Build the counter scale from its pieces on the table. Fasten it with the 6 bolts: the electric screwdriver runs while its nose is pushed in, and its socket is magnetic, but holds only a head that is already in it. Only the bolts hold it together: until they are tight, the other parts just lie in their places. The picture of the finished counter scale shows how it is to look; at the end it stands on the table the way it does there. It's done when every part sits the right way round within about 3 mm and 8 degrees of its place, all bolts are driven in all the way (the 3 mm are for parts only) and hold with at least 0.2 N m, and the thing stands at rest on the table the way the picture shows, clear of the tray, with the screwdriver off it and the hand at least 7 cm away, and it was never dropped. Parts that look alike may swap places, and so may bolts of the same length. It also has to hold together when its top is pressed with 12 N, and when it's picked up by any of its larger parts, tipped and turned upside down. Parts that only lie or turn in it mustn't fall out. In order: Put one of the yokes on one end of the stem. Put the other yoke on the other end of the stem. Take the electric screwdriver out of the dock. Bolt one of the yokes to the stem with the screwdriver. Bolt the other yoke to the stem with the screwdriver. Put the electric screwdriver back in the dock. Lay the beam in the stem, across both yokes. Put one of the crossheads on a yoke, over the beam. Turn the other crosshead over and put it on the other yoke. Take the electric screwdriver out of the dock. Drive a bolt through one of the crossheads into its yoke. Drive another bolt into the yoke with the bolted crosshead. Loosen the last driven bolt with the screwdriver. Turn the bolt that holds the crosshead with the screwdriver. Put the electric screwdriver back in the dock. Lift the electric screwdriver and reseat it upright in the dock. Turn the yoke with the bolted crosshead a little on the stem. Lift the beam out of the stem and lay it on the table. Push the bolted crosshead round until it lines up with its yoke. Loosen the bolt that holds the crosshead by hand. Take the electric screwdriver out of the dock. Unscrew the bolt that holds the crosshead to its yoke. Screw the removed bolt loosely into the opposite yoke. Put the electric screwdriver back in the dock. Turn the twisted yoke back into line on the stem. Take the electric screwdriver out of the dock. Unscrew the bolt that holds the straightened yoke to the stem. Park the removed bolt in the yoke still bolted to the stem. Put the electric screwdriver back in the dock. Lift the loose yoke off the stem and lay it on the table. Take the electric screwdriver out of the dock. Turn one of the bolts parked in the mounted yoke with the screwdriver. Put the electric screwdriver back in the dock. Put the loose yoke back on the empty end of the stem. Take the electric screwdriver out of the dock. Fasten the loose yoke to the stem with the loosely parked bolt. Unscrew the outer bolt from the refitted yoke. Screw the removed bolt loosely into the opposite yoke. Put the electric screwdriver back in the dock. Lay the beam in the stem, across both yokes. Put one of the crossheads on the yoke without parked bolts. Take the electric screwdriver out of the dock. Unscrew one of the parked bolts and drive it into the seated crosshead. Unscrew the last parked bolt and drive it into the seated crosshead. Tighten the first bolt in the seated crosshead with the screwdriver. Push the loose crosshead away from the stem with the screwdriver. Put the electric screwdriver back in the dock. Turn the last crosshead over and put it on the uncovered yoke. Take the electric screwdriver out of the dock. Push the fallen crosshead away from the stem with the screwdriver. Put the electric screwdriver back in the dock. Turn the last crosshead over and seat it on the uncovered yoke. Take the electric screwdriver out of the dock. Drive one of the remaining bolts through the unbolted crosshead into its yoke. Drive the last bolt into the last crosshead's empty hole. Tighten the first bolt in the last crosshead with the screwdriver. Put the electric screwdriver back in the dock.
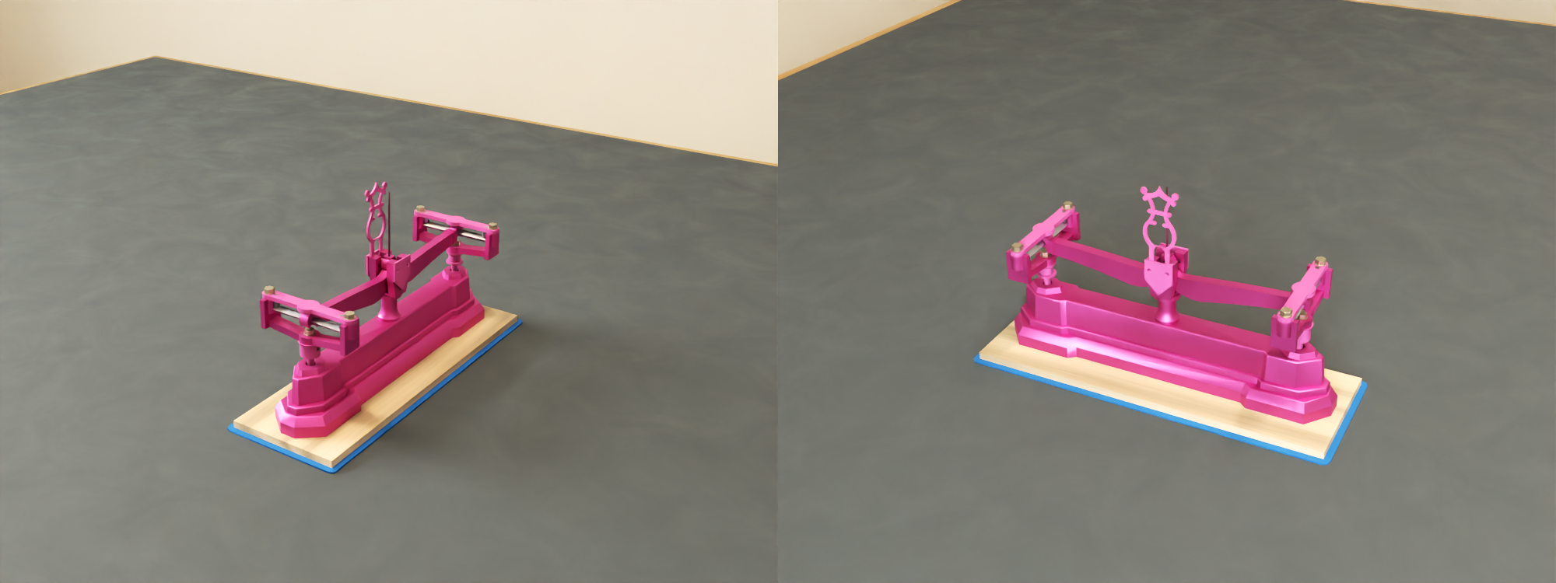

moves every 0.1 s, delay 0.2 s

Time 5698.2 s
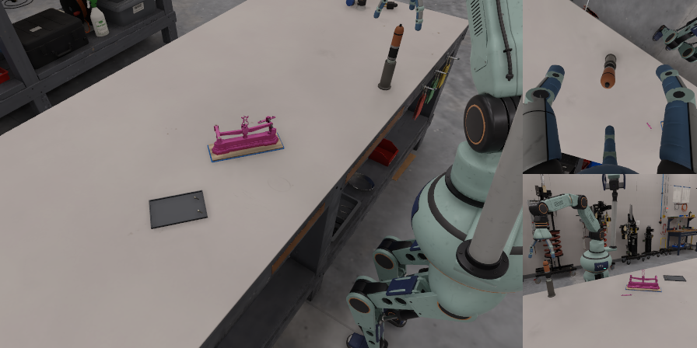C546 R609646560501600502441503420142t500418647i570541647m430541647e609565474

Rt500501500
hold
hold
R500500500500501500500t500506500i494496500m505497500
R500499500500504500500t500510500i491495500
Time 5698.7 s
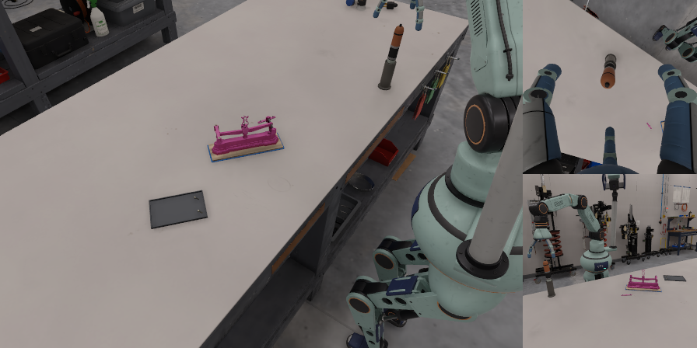C546 R609646560501600502441503420142t500418646i571541647m429541646e609565474

R498498499501509501500t500511500i491495500m509494500
R496497498502515501500t500510500i491494500m510494500
R494497497502521500500t500507500i491494500m510494500
R492496495502527501500t500505500i491494500m510495500
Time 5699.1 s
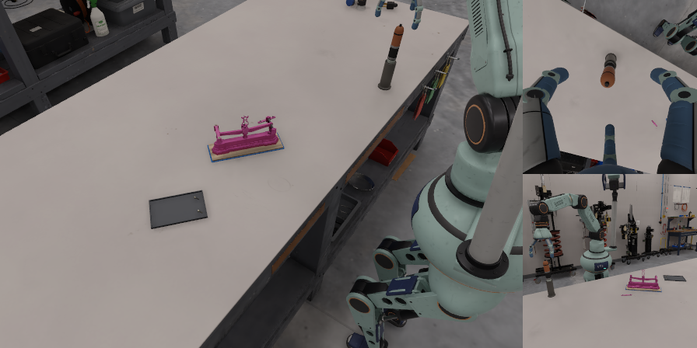C546 R608645560501600504430503428122t500431647i559534647m440535647e609564472

R489497494502531501500t500505500i490495500m510494500
R483499491501532501500t500506500i490495500m510494500
R478501490501531502500t500507500i490495500m510494500
R475505487501532502500t500508500i490494499m510494500
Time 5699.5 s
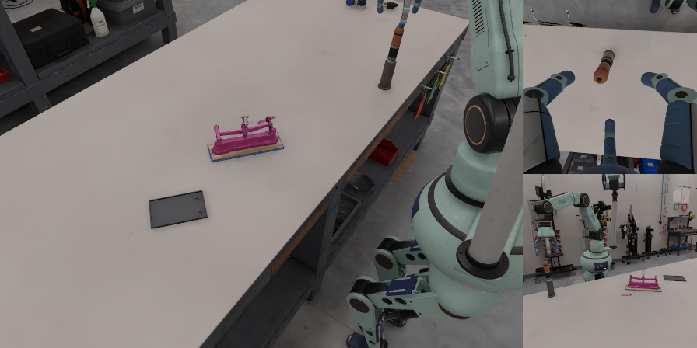C546 R604644558502600506408504461102t500437647i549528647m450529647e607562470

R471508485500532502500t500509500i490494495m510494496
R466511484499531502500t500509499i490494490m510494491
R462512482499530502500t500508500i489494488m512494487
R459514480499529502500t500511495i490494491m510495490
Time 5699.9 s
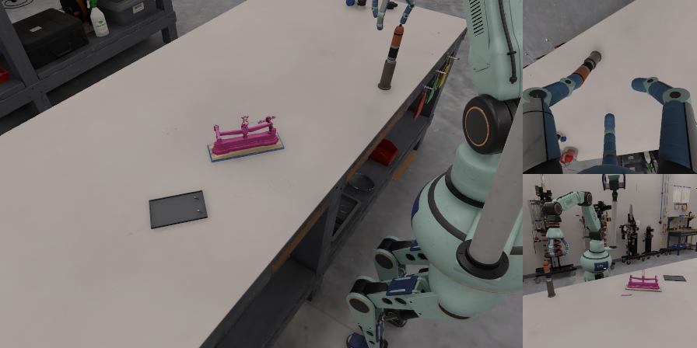C546 R590647551502600505401502514071t500449647i534520642m465520643e601559465

R458516479498527502500t500512491i490494495m509495494
R457518479498526501500t500512489i491495498m509495498
R457519480498525501500t500512491i495497500m505497500
R457520479499524501500t500509495i496497500m504497500
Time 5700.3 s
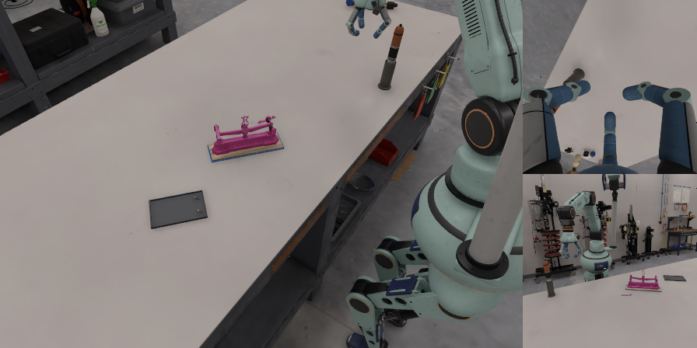C546 R571654541503600502416501554042t500464638i522513633m477513633e594559462

R458520479499524501500t500507498i497498500m504497500
R459520480498523501500t500505499
R459522481498523501500t500505500m502499500
R461523481499523500500t500506500
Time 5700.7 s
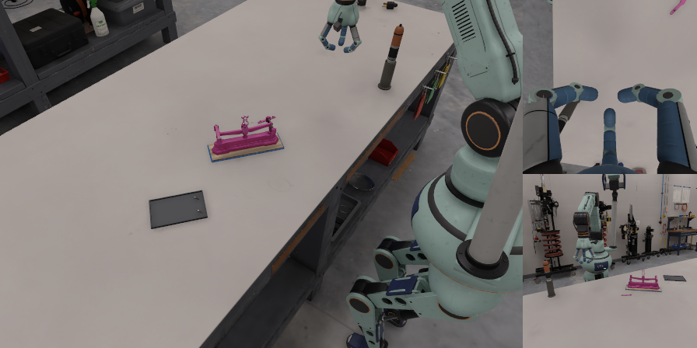C546 R555662533503600500437502578029t500474633i518510633m482510633e587561462

R462523480500524500500t500504499i496498498m503498498
R461523482500525500500t500506497i491495495m508495495
R462523484500526500500t500508495i489494492m511494492
R462524484500527501500t500500501i503502502m497502502
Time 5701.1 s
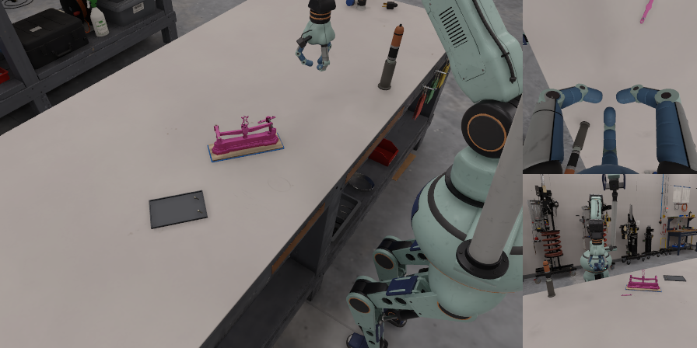C546 R537672524503600498469503595021t500480632i515509632m485509632e578566462

R462524483501529501500
R465524484501531500500
R469524484501532501500
R474522486501531501500
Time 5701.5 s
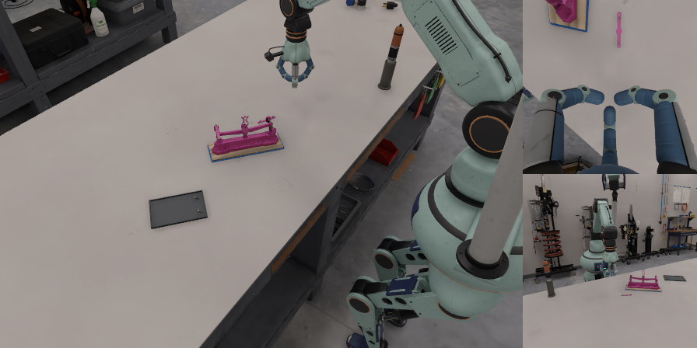C546 R519684516503600498518502598020t500482632i515509632m484509632e566576462

R478520487501532501500
R483519490501532501500
R487517492501531501500
R490513495501528501500
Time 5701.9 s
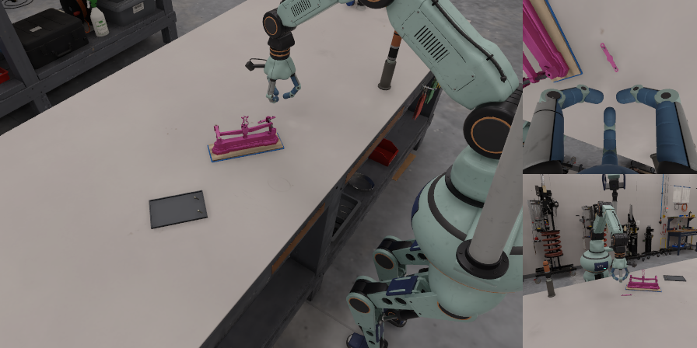C546 R510692511501600498557501582022t500481632i516509633m483509632e561581461

R494510496501523500500
R497507498501517500500
R498504499501510501500
R499501499500504501500
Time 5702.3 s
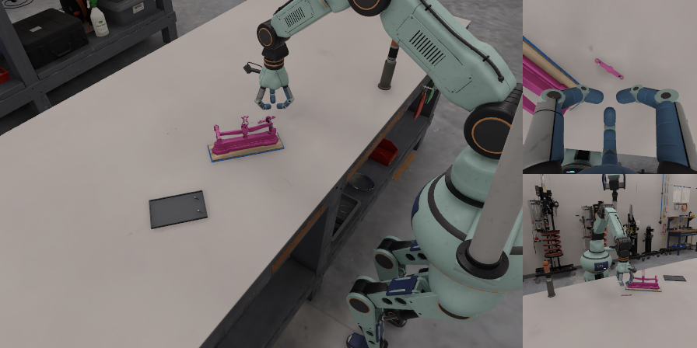C546 R506698508501600499584500554022t500481632i516509633m483509632e558585461

R500500499500501500500
hold
R500500500500500500500
hold
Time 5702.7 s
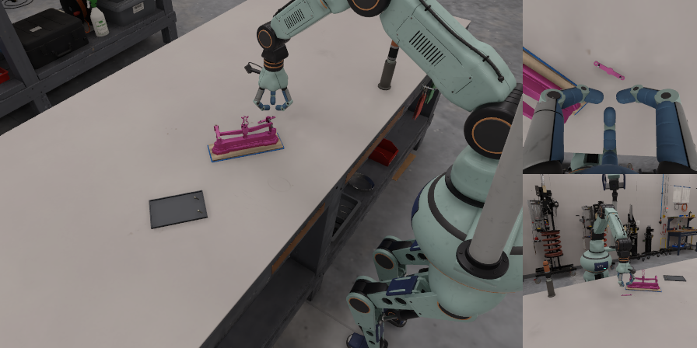C546 R506699508500600500587500549022t500481632i516509633m483509632e558585460

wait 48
R499501500
R496505500
R492509500
R488513499
R485515499
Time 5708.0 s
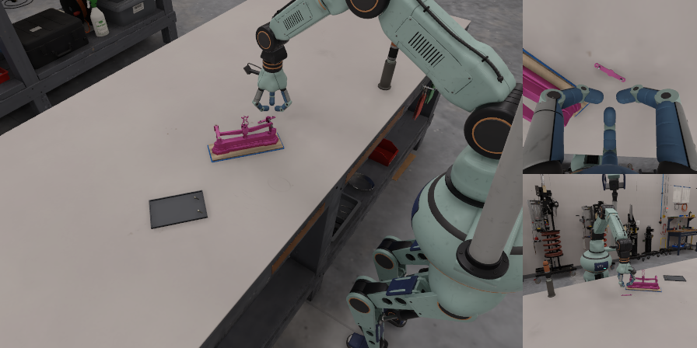C546 R504701508500600500587500549022t500481632i516509633m483509632e556588461

R484517499
R484516500
R488514500
R493512499
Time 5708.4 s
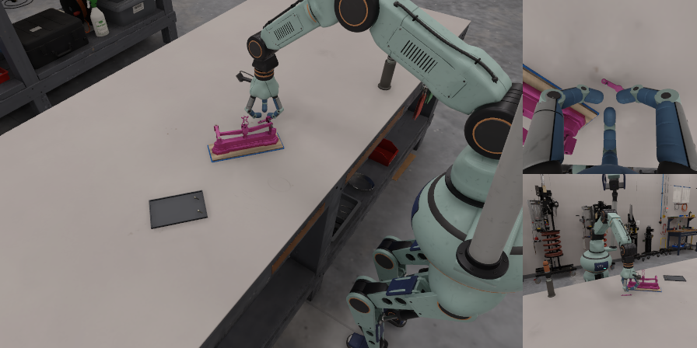C546 R497708508501600500587500549022t500481632i516509633m483509632e552596462

R496510499
R499507500
R500506500
R500505500
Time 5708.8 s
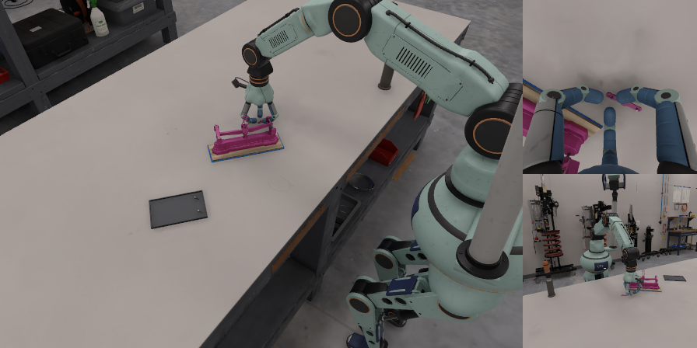C546 R495712507500600500587500549022t500481632i516509633m483509632e550600462

R499504501
R499503501
R500502500
R500502500
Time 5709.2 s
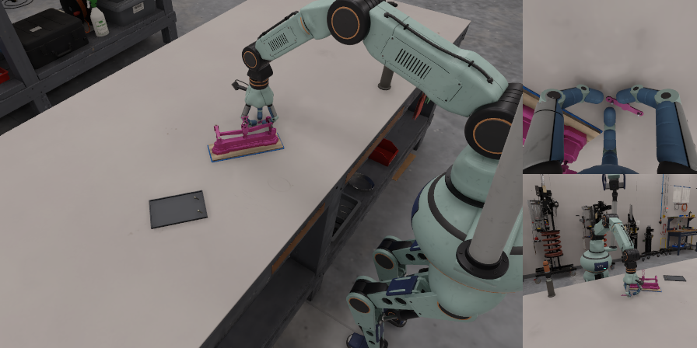C546 R495714508500600500587500549022t500481632i516509632m483509632e550602462

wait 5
Ri501500501
Rt500499501m500500501
Rt500501501i500500501m501500501
Rt500502499i498499499m502499499
Rt500503499i496498498m504498498
hold
hold
Rt500501499i498499499
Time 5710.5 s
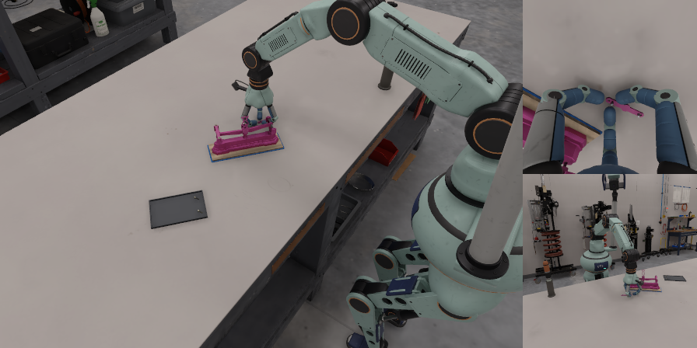C546 R495714508500600500587500549016t500484632i514508631m486508631e550602462

Rt500501500m501499500
Rt500501500i499499500
Rt500501500m501499500
Rt500501500i499499500m501499500
Rt500501500
Rt500501500m501500500
Rt500501500m501500500
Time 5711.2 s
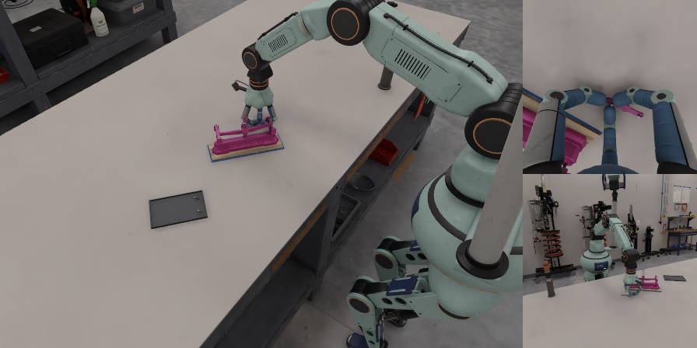C546 R495714508500600500587500549011t500486631i511506630m488506631e550602462

Rt500501500i499499500
hold
Rm502499500
Rt500501501
Rt500501500
Rt500501500i498500499
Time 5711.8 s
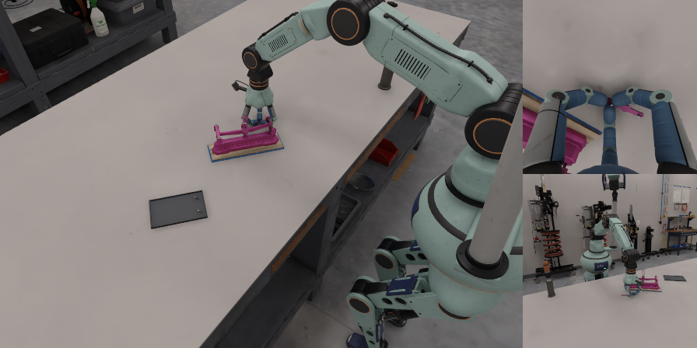C546 R495714508500600500587500549009t500487631i511506631m489506631e550602462

Rt500501500i497499499m502499499
hold
hold
hold
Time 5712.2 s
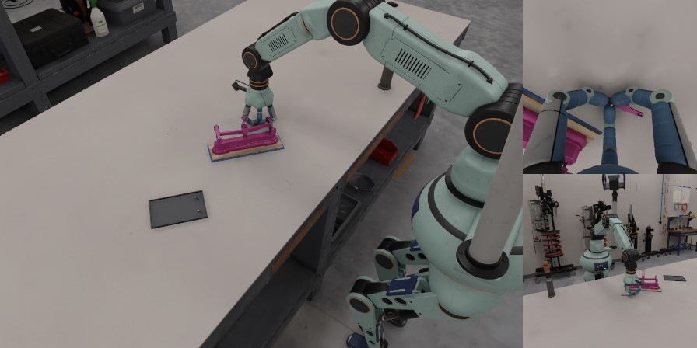C546 R495714508500600500587500549008t500488631i511505631m489506631e550602462

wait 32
Rm502500499
hold
hold
hold
hold
hold
hold
hold
hold
hold
hold
hold
Rt500502499i496499498m503499499
R500500500t500505498i492497495m507497496
R501498500t500508495i487494491m512494492
R501494500498500504500i487494490m512493491
R501490501495499508500m513494490
R504488500491498514500
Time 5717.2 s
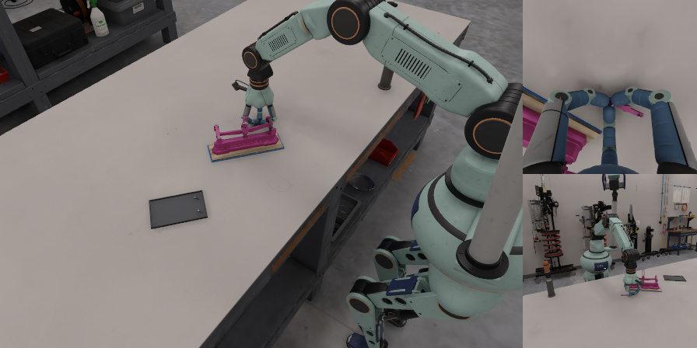C546 R495713508498600499587503549006t500491630i510505631m489504632e551600463

R505487500488498520500t500506496i488494492m513496491
R507486502487498523500
R508488504486498524500
R509489506485498524500t500506496i489493491
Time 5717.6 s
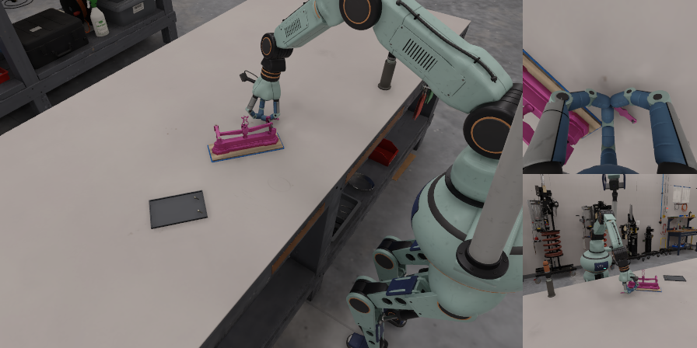C546 R496707507472594483581533549003t500492629i508505631m490502631e559594468

R509490506485498524500
R510491506485498524500
R510492506484498524500
R510493507484498524500i489492490
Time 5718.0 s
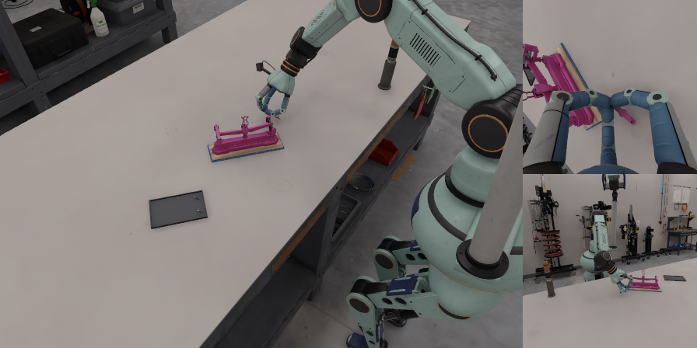C546 R499702509443573463562568539002t500492630i508505631m490502631e568597478

R511495507484498524500
R513497508484499524500
R513498508484499524500m513498492
R514499508486499522500
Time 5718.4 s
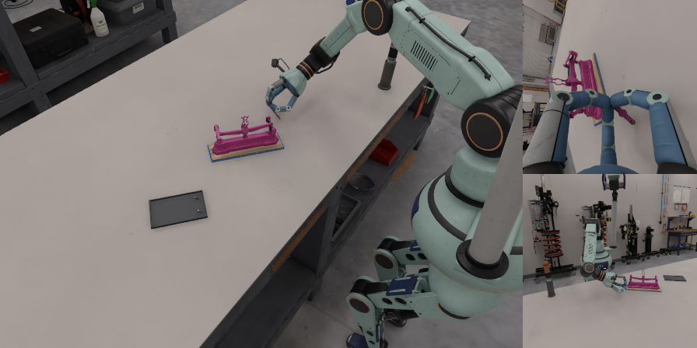C546 R503699512424540448533592522002t500492630i508505631m490502631e576613487

R514500508488500518500
R515501509492500512500i488492489
R515502510
R515502510
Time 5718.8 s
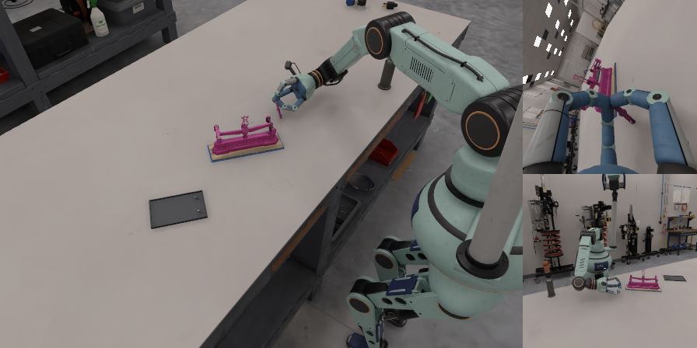C546 R508698515418512443510599506002t500492630i509504631m490502631e580628491

R515502509499500501500
R515503509
R514503510i488491489
R513503510500500499500
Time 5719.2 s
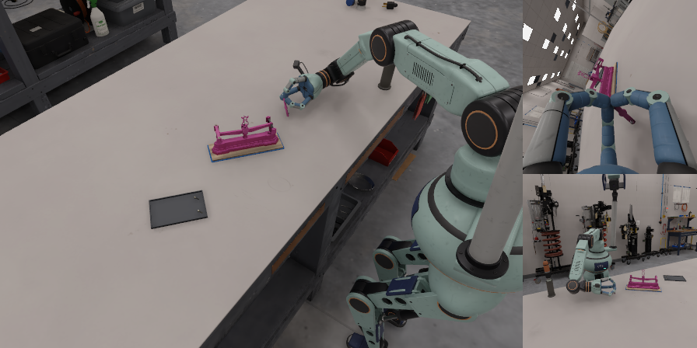C546 R515698520418509443507600505002t500492630i509504631m490502631e585635493

R513503510m513499492
R513504509502500497500
R512506508504500494500
R511508507507500490500i488491488
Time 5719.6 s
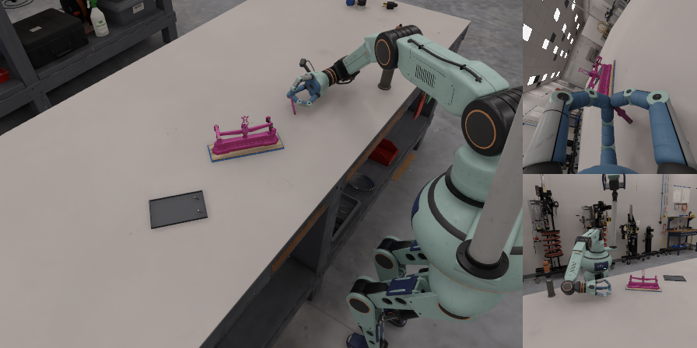C546 R521699524418510443508600505002t500492630i508504631m490501631e589638494

R510510506509500486500t500506497
R509512504511500483500t500506498i488492488m512501493
R507509504512500482500m513501492
R506509504513500482500i488490488
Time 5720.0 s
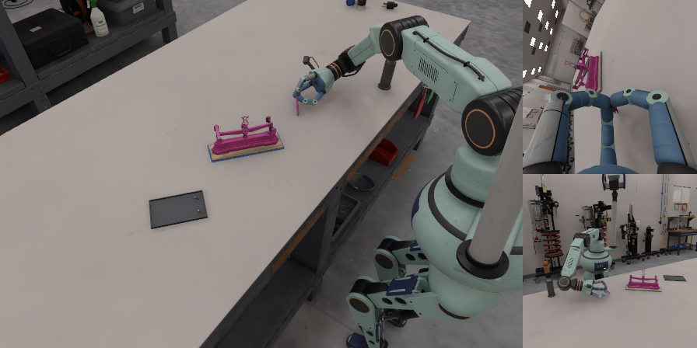C546 R526703528421529446525596516002t500492629i509504632m490501631e591632495

R505511504513500482500i488490487
R503509503510499486500t500506497i487490487m515499491
R502507502507499490500t500507497i489495493m511494492
R501504500504500494500i489495492
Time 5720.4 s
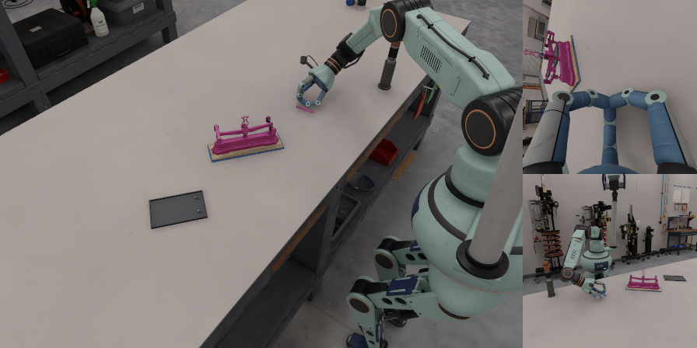C546 R529709530434559454549580534000t500493629i506503630m494504630e588617493

R500498500499500502500t500507496
Rt500508495i488494491m512493490
R500500500
hold
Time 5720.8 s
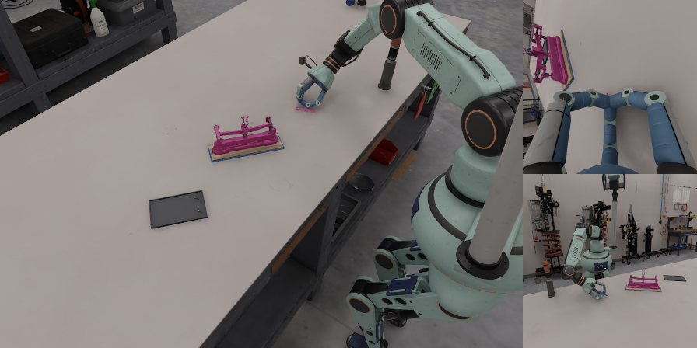C546 R529710530435561455550579535000t500494630i506503630m494504631e588616493

hold
Rt500508495i488493490
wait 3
R500500500501500498500
R500501500502500497500
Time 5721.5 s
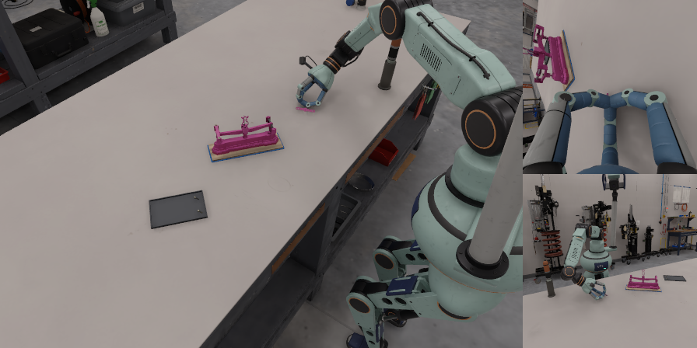C546 R529709530435561455550579535000t500494631i506503631m494504631e588616493

R500501500501500497500
hold
hold
hold
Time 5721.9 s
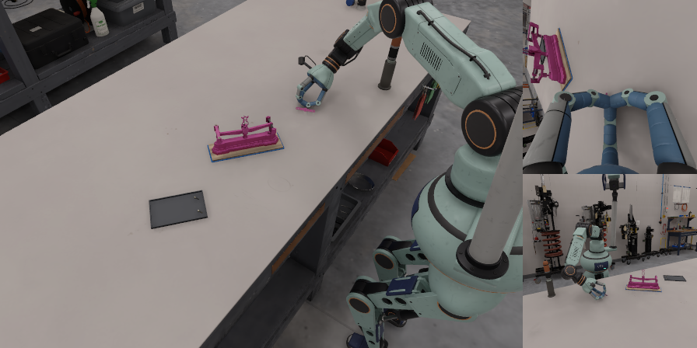C546 R529710530437564456553577536000t500494631i506503631m494504631e587615493

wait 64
Rt500508494i487493489m513492489
R501499500t500513490i482490483m518489483
R501498501t500515488i479488479m521488479
R502495501t500511491i484491485m516490484
R503492502t500502498i495497495m506496495
R503490502502498500500t500490502i508504501m493504501
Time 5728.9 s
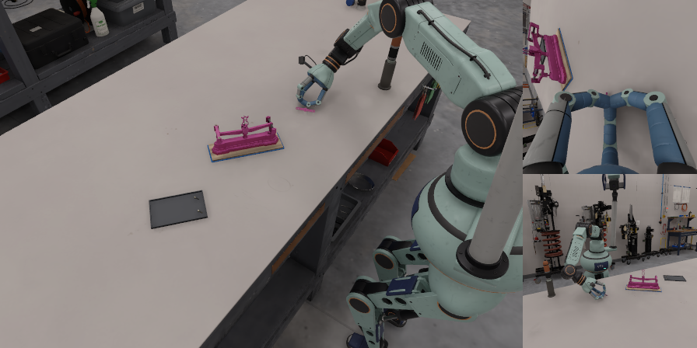C546 R529709530437564456553577536000t500495631i505503631m494504631e587614493

R503488502505496500500t500493502i506503502m495503502
R502488501509491500500t500488503i510506502m491505502
R501490501513486499500t500493501m493504501
R500493500516482499500
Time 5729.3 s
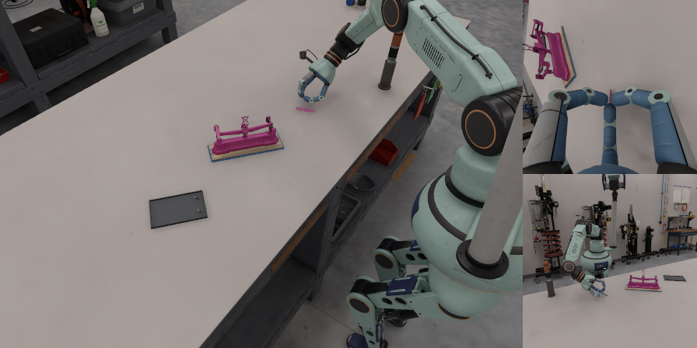C546 R531704531440567457550574546012t500486633i512506632m488507633e587609492

R500495499519478500500
R500496499520476499500
R500496499519476499500
R500496498518475499500
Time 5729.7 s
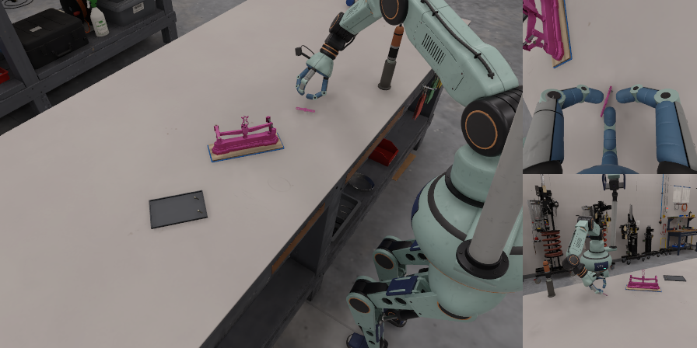C546 R531702531454579460530556577022t500481633i517509633m483510633e584602488

R500496498518474499500
R499497499517473499500
R499497499516473498500
R499497499515473498500
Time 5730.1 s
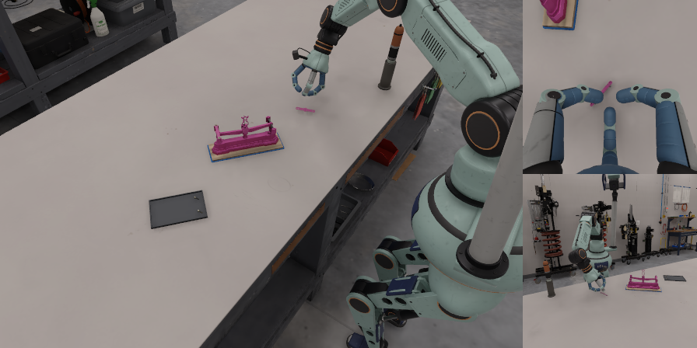C546 R532701530468589468496533594022t500481633i517509633m483510633e580596484

R500498498514473498500
R500498498513472498500
R499497498513471498500
R499497498512472497500
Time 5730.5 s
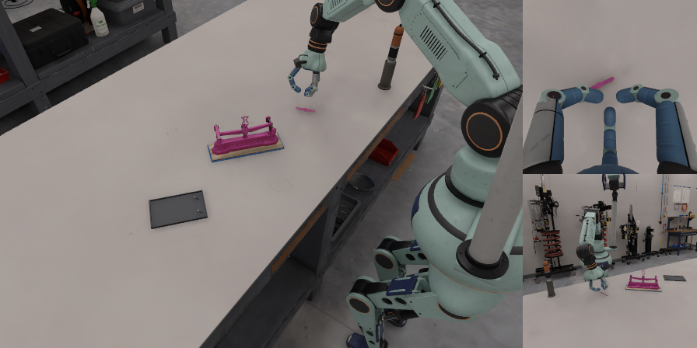C546 R532700530482596478456512589022t500481633i517509633m483510633e576591479

R500498498511471497500
R500498498510471497500
R500498498510472496500
R499498498508474496500
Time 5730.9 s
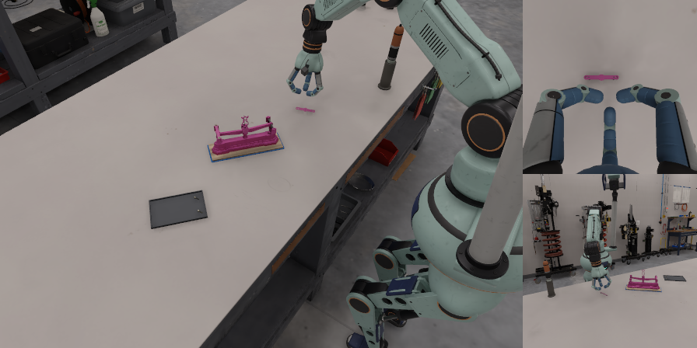C546 R532699529493599489422501562022t500481633i517509633m483510633e573586475

R499499499506478497500
R499499500505484498500
R500499499504489498500
hold
